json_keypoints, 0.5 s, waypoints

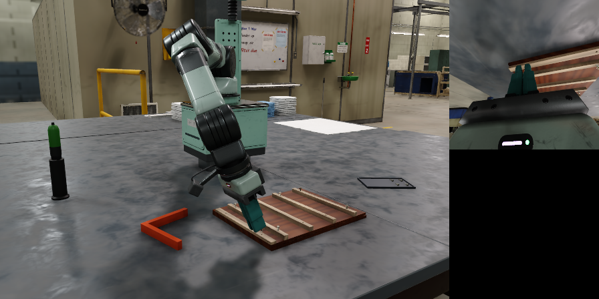R 574 -250 48, 8 36 -93, -100 7 -6, 6. Camera 1164 -663 371, -85 48 -22, 50 87 0
{"arm": {"points": [563.6, -293.0, 159.2, 586.6, -250.6, 48.6, 560.8, -248.9, 46.9]}}

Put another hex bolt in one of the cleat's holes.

{"arm": {"points": [564.4, -293.4, 153.9, 584.4, -250.9, 43.1, 564.5, -249.6, 41.8]}}
